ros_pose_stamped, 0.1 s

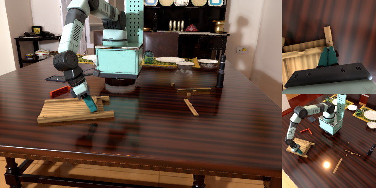R 546 -2 42, -15 39 -91, 94 35 0, 6. Camera 1436 313 429, -94 -12 -33, -13 99 1
pose: {position: {x: 0.5459, y: -0.0016, z: 0.0418}, orientation: {x: -0.558, y: -0.801, z: -0.123, w: 0.177}}
gripper: {position: 0.0062}

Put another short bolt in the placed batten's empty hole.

pose: {position: {x: 0.5459, y: -0.0016, z: 0.0402}, orientation: {x: -0.558, y: -0.801, z: -0.123, w: 0.176}}
gripper: {position: 0.0004}
